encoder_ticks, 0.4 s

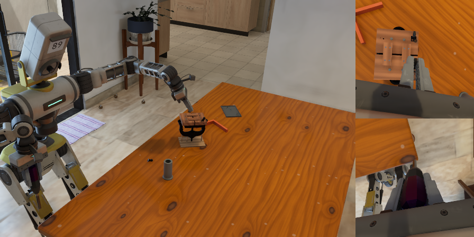R joints 97 79 -77 132 -76 103 58, 303 -291 224, 1 0 -100, -5 -100 0, 32. L joints 100 81 -92 99 -110 77 48, 486 498 220, 45 26 -86, 49 -87 0, 6. Torso joints 355. Base. Camera 1190 -887 993, -43 77 -47, 86 50 3
3146,2944,1172,3553,1182,3222,2709,32,3190,2971,997,3170,794,2920,2597,6,355,0,0,2048

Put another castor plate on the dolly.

3147,2943,1173,3551,1185,3224,2709,22,3125,3026,984,3113,670,2765,2639,0,355,0,0,2048
